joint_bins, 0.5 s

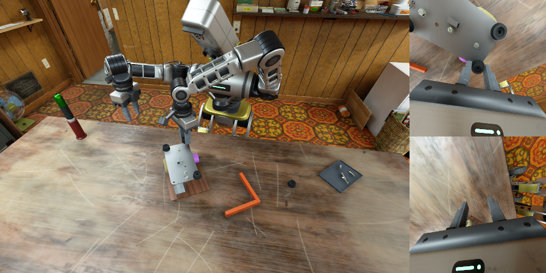R joints 107 62 -77 109 -73 113 -38, 379 -280 173, 0 0 -100, -100 0 0, 44. L joints 141 -4 -128 87 -31 67 24, 396 -41 129, 0 0 -100, -57 -82 -1, 28. Torso joints 220. Base. Camera 871 215 635, -69 -25 -68, -34 94 -1

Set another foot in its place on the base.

128 128 128 128 128 128 128 103 123 125 125 131 125 122 130 41 128 128 128 128
